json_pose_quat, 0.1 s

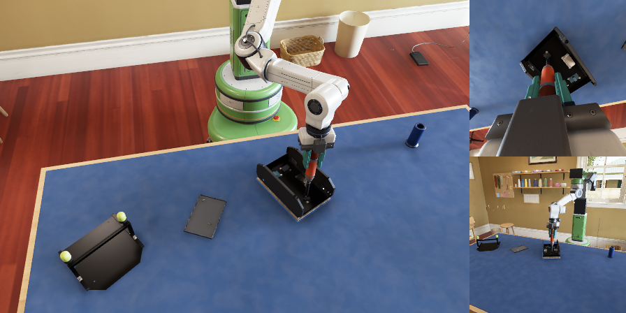R 979 -50 939, 11 0 -99, -10 -100 -1, 30. Base. Camera 1664 -425 1819, -65 13 -75, 19 98 0
{"arm": {"position": [0.979, -0.050, 0.939], "rotation": [0.002, -0.997, 0.049, -0.053], "gripper": 0.030}, "base": [0.000, 0.000, 0.000]}

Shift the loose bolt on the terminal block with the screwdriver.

{"arm": {"position": [0.978, -0.050, 0.937], "rotation": [0.003, -0.997, 0.049, -0.051], "gripper": 0.000}}
